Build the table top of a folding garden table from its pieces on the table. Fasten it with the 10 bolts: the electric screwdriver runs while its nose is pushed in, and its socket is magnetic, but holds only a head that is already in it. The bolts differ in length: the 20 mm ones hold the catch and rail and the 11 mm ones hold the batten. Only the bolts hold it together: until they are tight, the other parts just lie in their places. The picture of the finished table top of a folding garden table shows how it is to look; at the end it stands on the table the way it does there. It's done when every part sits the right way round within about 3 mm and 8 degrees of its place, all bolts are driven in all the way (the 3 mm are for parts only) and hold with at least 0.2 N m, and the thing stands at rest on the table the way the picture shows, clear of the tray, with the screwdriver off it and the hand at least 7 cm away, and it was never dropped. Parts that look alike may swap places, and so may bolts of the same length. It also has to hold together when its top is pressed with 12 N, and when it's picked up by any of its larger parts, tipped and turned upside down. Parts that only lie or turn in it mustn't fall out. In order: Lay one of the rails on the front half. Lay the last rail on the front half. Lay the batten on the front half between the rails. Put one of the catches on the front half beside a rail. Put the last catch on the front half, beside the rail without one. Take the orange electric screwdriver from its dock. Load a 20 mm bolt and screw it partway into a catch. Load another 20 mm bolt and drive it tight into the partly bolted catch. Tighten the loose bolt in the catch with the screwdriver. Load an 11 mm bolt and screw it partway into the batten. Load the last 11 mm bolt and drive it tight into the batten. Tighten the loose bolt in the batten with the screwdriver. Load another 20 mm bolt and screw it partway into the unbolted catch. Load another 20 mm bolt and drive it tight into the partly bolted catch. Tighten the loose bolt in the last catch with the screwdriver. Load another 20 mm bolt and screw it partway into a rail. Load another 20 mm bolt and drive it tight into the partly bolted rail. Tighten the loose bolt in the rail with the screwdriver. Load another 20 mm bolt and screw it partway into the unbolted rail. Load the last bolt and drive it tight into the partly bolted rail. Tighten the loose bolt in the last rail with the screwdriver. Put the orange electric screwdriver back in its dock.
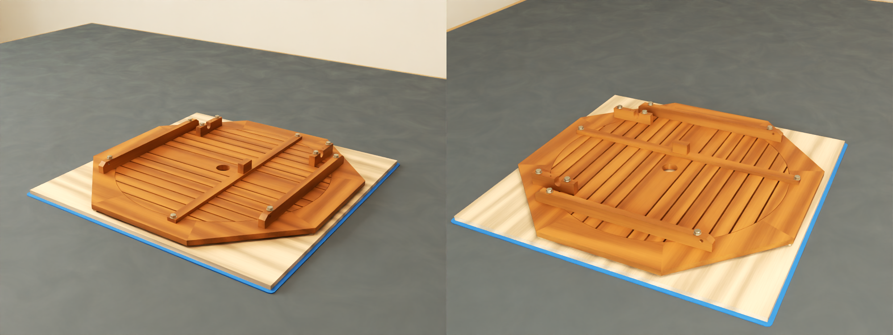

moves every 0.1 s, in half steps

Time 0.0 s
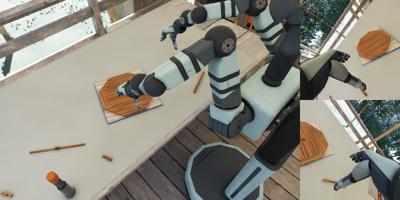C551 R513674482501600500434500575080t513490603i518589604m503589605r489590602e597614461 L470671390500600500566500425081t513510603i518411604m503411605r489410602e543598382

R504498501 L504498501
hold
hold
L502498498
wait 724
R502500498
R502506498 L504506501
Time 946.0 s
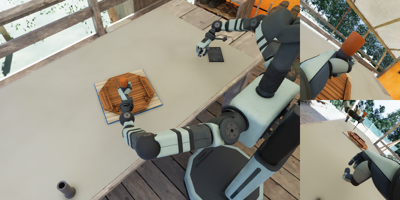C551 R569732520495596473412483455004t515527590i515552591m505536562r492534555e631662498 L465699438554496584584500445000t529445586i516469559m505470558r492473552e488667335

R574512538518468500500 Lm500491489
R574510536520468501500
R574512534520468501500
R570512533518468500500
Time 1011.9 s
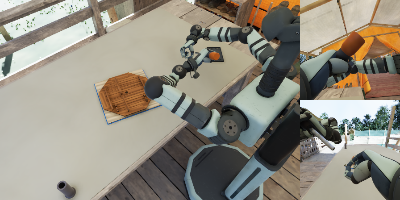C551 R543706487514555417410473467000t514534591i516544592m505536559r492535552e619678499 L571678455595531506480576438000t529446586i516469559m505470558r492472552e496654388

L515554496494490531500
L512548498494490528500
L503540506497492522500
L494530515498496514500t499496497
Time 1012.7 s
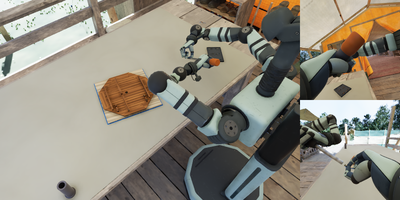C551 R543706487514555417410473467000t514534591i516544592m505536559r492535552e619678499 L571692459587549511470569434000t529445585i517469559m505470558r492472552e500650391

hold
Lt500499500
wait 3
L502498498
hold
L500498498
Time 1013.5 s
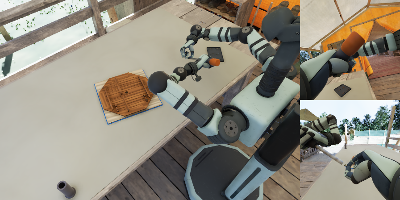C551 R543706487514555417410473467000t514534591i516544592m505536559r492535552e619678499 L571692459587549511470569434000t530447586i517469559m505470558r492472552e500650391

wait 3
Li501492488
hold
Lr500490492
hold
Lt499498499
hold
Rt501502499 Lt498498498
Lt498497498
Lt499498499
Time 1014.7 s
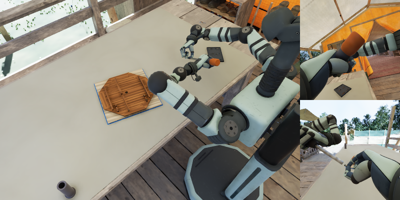C551 R543706487514555417410473467000t515534591i516544592m505536559r492535552e619678499 L571692459587549511470569434000t529446586i517469559m505470558r493472552e500650391

hold
hold
Lt500499499r499490492
hold
hold
Lt499498499
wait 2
Lt499497499
Lr499490493
hold
Rt500502499 Lt499499499
hold
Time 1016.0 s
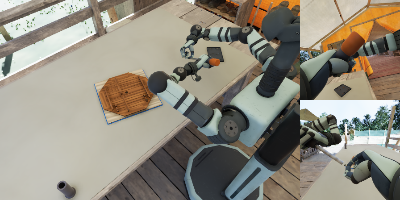C551 R543706487514555417410473467000t515534591i516544592m505536559r492535552e619678499 L571692459587549511470569434000t530447586i517469559m505470558r492472553e499650391

hold
Lt499498499
hold
Lr499490492
hold
hold
hold
hold
hold
hold
Lt499497498
hold
hold
Lt499499499
hold
hold
hold
Lt499498500
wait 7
R501496496
R502496496
R503494494500500502500
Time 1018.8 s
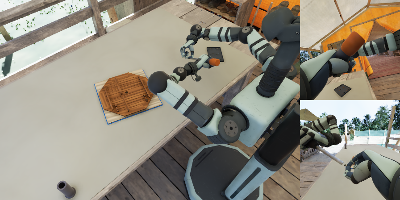C551 R543706487514555417410473466000t515534591i516544592m505536559r492535552e619678499 L571692459587549511470569434000t529447587i517469559m505470558r492472552e499650391

R505494495
R505494495502500502500
R503494494
hold
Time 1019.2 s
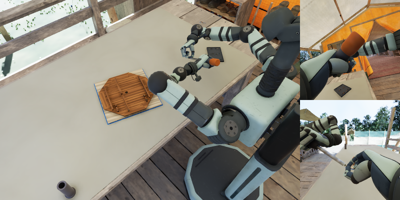C551 R544705486513555418410472466000t515534591i516544592m505536559r492535552e620677499 L571692459587549511470569434000t529447587i517469559m505470558r492472552e499650391

R503498494
hold
R503498494
hold
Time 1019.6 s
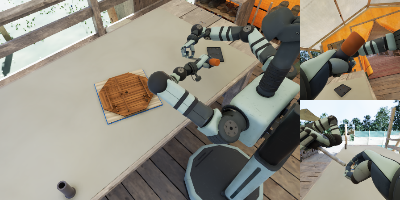C551 R544705486513555418410472466000t515534591i516544592m505536559r492535552e621676499 L571692459587549511470569434000t529447587i517469559m505470558r492472552e499650391

R502496496
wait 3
L500498498500500500500
hold
hold
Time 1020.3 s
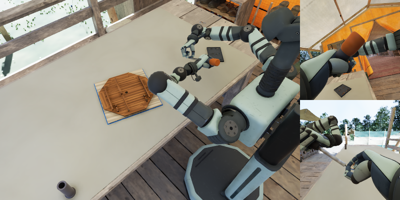C551 R544705486513555418410472466000t515534591i516544592m505536559r492535552e621676499 L571692459587549511470569434000t529447587i517469559m505470558r492472552e499650391

hold
hold
hold
hold
hold
hold
hold
hold
Lr500490492
hold
hold
hold
hold
hold
hold
hold
hold
Lr499490492
hold
hold
hold
hold
hold
hold
hold
hold
Lr499490493
hold
hold
hold
hold
hold
hold
Lm501491489
Lr499490492
hold
hold
hold
hold
Lm500491489
hold
hold
hold
hold
hold
hold
Lm500491489
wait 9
R501500496t500501500
Ri500499500
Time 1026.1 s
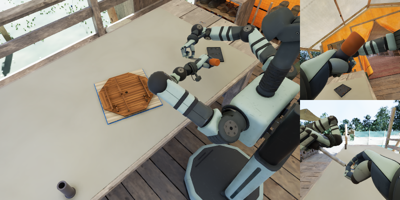C551 R544705486513555418410472466000t515534591i516544592m505536559r492535552e621676499 L571692459587549511470569434000t529447587i517469559m505470558r492472552e499650391

Rt500499500i500501500
R502498496
hold
Rt500498500i500502500 Lm499491489
Rt500495500i499505500m500500502r500499502
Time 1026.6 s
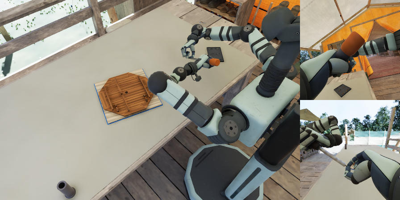C551 R544705486513555418410472466000t515532591i516546592m505536559r492535552e621676499 L571692459587549511470569434000t529447587i517469559m504470558r492472552e499650391

Rt500494500i499507500r500499503
Rm500500502
Rm500500502
Rr500500501 Lm501491489
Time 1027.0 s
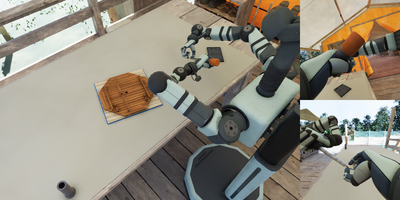C551 R544705486513555418410472466005t514526591i515552592m505536562r492534555e621676499 L571692459587549511470569434000t529447587i517469559m504470558r492472552e499650391

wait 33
Lr500490492
Li501493488
hold
hold
hold
hold
hold
hold
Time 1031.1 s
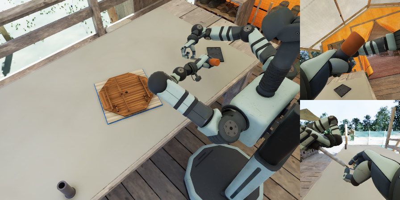C551 R544705486513555418410472466005t514526591i515553592m505536562r492534555e621676499 L571692459587549511470569434000t529447587i517469558m505470558r493472552e499650391

hold
Lr499490493
hold
hold
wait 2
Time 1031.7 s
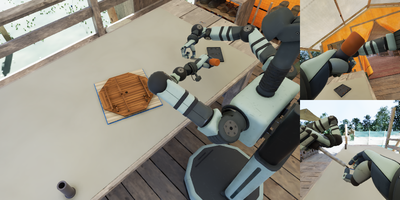C551 R544705486513555418410472466005t514526591i515553592m505536562r492534555e621676499 L571692459587549511470569434000t529447587i517469559m505470558r492472553e499650391

Lm500491489
hold
hold
Lr499490492
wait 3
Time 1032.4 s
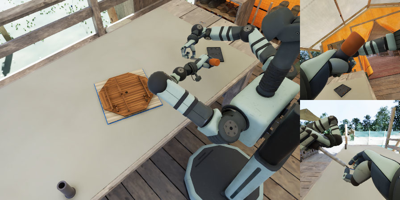C551 R544705486513555418410472466005t514526591i515553592m505536562r492534555e621676499 L571692459587549511470569434000t529447587i517469558m505470558r492472552e499650391

Lt499498498i502493488
Lt499497498
Lt499498498
hold
Lt500499499
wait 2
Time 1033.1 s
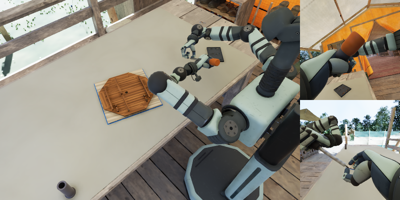C551 R544705486513555418410472466005t514526591i515553592m505536562r492534555e621676499 L571692459587549511470569434000t530447586i517470558m505470558r492472552e499650391

hold
Li501492488
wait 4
Lt499498499
Lt498497499
hold
Lt499498499i501492488
hold
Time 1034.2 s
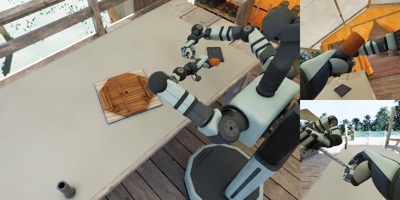C551 R544705486513555418410472466005t514526591i515553592m505536562r492534555e621676499 L571692459587549511470569434000t529446586i517469558m505470558r492472552e499650391

hold
hold
hold
hold
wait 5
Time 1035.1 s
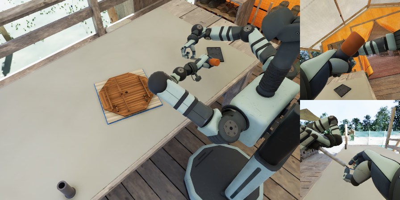C551 R544705486513555418410472466005t514526591i515553592m505536562r492534555e621676499 L571692459587549511470569434000t529446586i517469558m505470558r492472552e499650391

hold
hold
hold
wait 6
R500496500 Li501492489
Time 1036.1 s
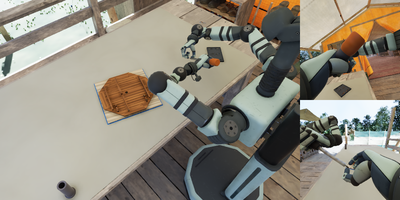C551 R544705486513555418410472466005t514526591i515553592m505536562r492534555e621676499 L571692459587549511470569434000t529446586i517469558m505470558r492472552e499650391

R499492506
R498484518
R496478530
R495474538
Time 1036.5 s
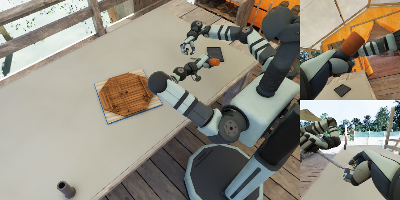C551 R543701491513555418410472466005t514526591i515553592m505536562r492534555e619678499 L571692459587549511470569434000t529446586i516469559m505470558r492472552e499650391

R495472538
R496476530
R500484518 Lt499497499
R501490506
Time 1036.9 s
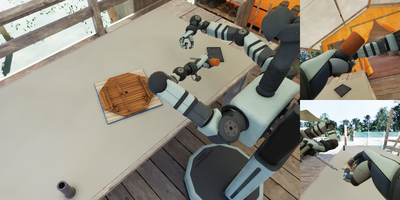C551 R542697497513555418410472466005t514526591i515553592m505536562r492534555e613680497 L571692459587549511470569434000t529446586i516469559m505470558r492472552e499650391

hold
Lt499497498
R501498496
Lt499496497
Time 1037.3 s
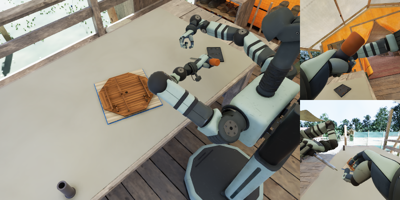C551 R542697498513555418410472466005t514526591i515553592m505536562r492534555e613680497 L571692459587549511470569434000t529446586i516469559m505470558r492472552e499650391

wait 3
Li502493488
hold
hold
Lt499499499
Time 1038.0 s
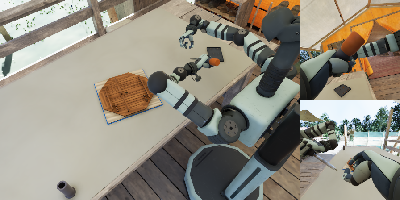C551 R542697498513555418410472466005t514526591i515553592m505536562r492534555e613680497 L571692459587549511470569434000t529446586i517469559m505470558r492472552e499650391

Lt499499500 B499507493
B498520479
B497535463
R495496489500500500500 B496547451
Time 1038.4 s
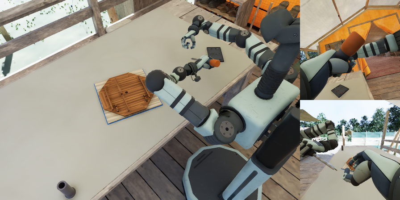C551 R544697497508555417408471472005t514526591i515553592m505536562r492534555e614680491 L571692456587549506466568436000t530447587i517469559m505470558r492472552e495650391

B495554445
B495554444
B496548449
B497537461
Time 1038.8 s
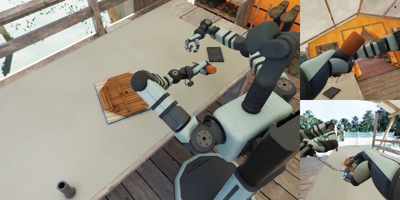C551 R547697488495555417405471487005t514526591i515553592m505536562r492534555e616681473 L567692445587548492456569442000t530447587i517469559m505470558r492472552e482650394

Li501492488 B498523476
hold
hold
hold
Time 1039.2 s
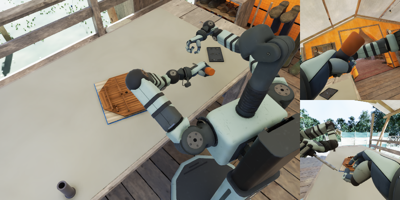C551 R548697487491555417405471491005t514526591i515553592m505536562r492534555e616681468 L566692443587548488454569444000t529447587i517469559m505470558r492472552e479650395

hold
hold
hold
hold
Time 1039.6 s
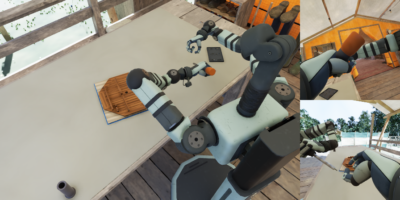C551 R548697487491555417405471491005t514526591i515553592m505536562r492534555e616681468 L566692443587549488454569444000t529447587i517469559m505470558r492472552e479650395

hold
hold
hold
hold
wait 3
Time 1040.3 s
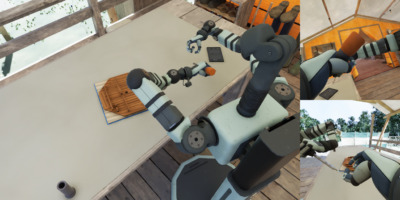C551 R548697487491555417405471491005t514526591i515553592m505536562r492534555e616681468 L566692443587549488454569444000t529447587i517469559m505470558r492472552e479650395

hold
hold
hold
hold
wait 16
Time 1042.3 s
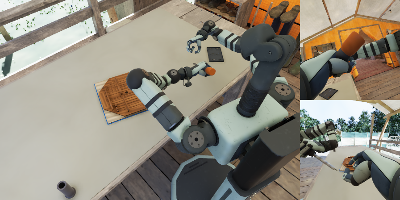C551 R548697487491555417405471491005t514526591i515553592m505536562r492534555e616681468 L566692443587549488454569444000t529447587i517469559m505470558r492472552e479650395

hold
hold
hold
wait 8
L498498498
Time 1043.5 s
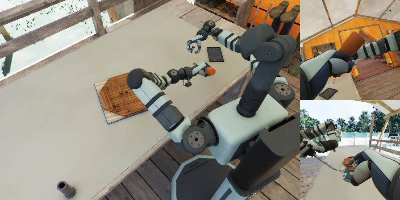C551 R548697487491555417405471491005t514526591i515553592m505536562r492534555e616681468 L566692443587549488454569444000t529447587i517469559m505470558r492472552e479650395

R495500495500502498500 L492498499500498500500
R487502494500506498500 L481498504498494498500
R473506490501512496500 L466500510497490494500
R459510489503518492500 L452502516495484489500
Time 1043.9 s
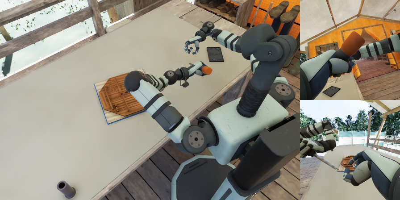C551 R545698487488555417404473496005t514526591i515553592m505536562r492534555e616680468 L562692444588546491458569441000t529447587i517469559m505470558r492472552e477652394

R442512484503524490500 L434502524494480487500
R432514483504530488500 L422502528492476485500
R428514483504532488500 L413502531490472481500
R426514482504534488500 L411504533488470480500
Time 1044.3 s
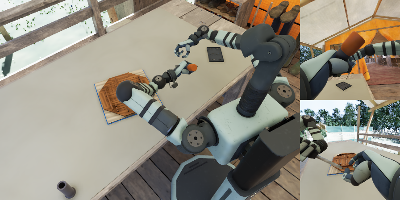C551 R530701484477558422403481515005t514526591i515553592m505536562r492534555e615671467 L546693451594535504478569431000t529447587i517469559m505470558r492472552e469659388

R421516484502534486500 L411504535488470480500
R421518486502534486500 L411502535490472481500
R421518484504534486500 L413502537490472481500
R422518482504534486500 L415502535490470481500
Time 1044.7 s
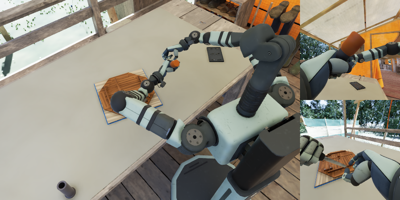C551 R510706481463563432409492541005t514526591i515553592m505536562r492534555e609662465 L524693461595519525507563423000t529447587i517469559m505470558r492472552e463666382

R422516480504534486500 L417502534488470482500
R424516478506534487500 L415498535488470482500i501492488
R428516481505534489500 L413498537490470481500
R432514483504532488500 L413500537490470481500
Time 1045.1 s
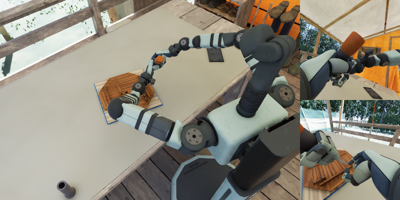C551 R493711478454569444422499562005t514526591i515553592m505536562r492534555e597655459 L505693470589508544533554423000t529447587i516469558m505470558r492472552e460671378

R441512486501526490500 L414502539488470480500r498490493
R455510490503520494500 L416500540488470482500
R472508494502514496500 L418502538488470482500r499490493
R486502496500508498500 L419500536490468481500
